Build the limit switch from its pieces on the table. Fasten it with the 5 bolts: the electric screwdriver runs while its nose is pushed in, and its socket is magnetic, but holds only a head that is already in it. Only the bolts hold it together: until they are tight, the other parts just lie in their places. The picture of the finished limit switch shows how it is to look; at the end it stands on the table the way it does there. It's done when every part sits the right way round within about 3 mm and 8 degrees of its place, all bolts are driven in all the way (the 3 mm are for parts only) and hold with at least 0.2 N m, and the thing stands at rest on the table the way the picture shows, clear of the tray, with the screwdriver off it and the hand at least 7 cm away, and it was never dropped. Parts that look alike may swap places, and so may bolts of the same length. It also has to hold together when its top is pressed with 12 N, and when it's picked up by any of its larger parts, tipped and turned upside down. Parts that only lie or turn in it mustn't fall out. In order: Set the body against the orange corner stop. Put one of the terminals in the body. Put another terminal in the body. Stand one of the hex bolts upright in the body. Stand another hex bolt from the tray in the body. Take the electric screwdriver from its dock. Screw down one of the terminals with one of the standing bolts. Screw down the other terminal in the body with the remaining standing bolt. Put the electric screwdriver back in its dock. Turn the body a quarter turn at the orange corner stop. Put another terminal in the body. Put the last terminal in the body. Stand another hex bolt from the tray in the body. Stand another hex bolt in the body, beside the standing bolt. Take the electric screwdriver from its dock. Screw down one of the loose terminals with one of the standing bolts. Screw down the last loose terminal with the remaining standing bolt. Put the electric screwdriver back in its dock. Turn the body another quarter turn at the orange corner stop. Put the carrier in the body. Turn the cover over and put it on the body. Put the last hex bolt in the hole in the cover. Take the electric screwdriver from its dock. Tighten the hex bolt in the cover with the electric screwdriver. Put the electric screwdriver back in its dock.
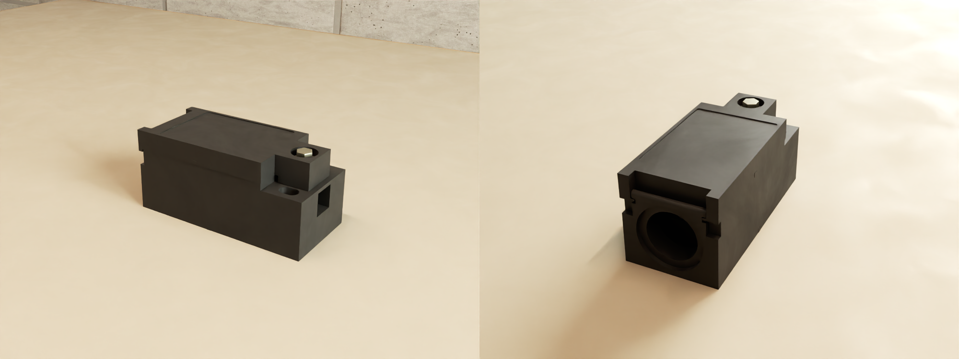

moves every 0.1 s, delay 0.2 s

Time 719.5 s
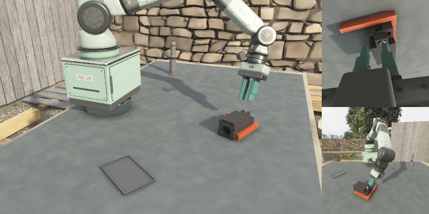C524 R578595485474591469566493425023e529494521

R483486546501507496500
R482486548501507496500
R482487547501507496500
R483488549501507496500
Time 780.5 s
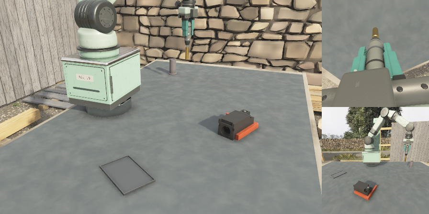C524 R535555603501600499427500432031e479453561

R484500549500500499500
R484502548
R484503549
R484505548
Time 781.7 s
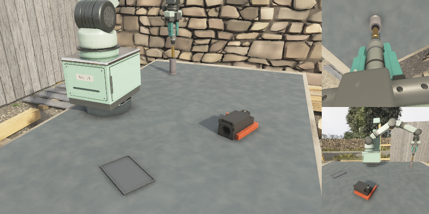C524 R520564648501600499427500432031e475475587

R500499500
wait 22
R500502500
R500508500
R501516500
R501524500
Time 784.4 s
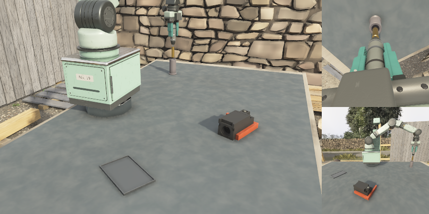C524 R520564648501600499427501432031e475475587

R500531500
R500534500
R500532499
R500526499
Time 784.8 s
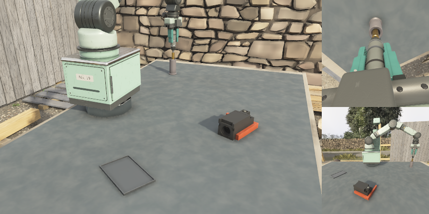C524 R521574648501600499427500432031e476480590

R500519500
R500512500
R500506501
R501503500
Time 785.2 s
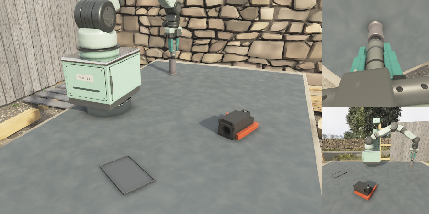C524 R521586648501600499427500432031e478486592

R501502499
hold
R501503499499500500527
hold
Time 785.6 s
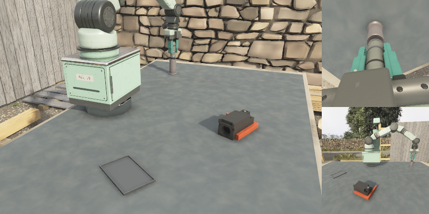C524 R520588648501600499427500432031e478487593

hold
hold
hold
hold
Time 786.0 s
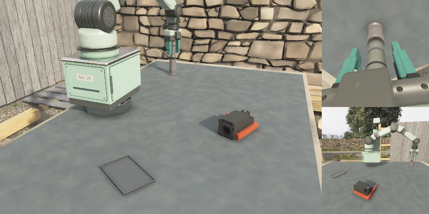C524 R521588648501600498427499432058e479488593

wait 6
R500498500
R500493500
R500485500
R499474500
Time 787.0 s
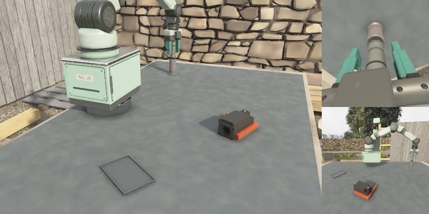C524 R521588648501600498427500432058e478487593

R499467500
R500464500
R501467500
R501476500
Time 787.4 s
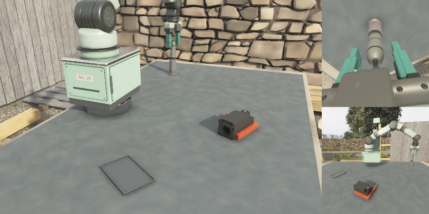C524 R520576648501600499427500432058e477482591

R501486500
R500494500
hold
hold
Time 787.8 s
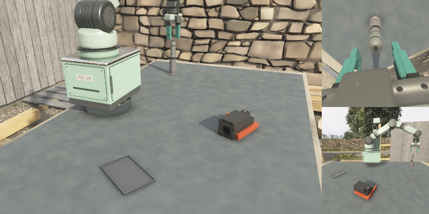C524 R521567648501600499427500432058e476477588

hold
hold
hold
hold
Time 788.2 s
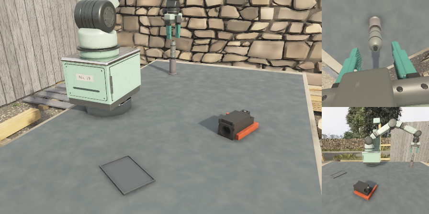C524 R521567648501600498427500432058e476477588

hold
hold
hold
hold
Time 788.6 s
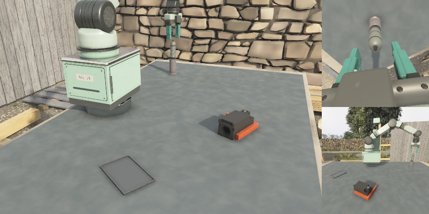C524 R521567648501600498427500432058e476477588

done
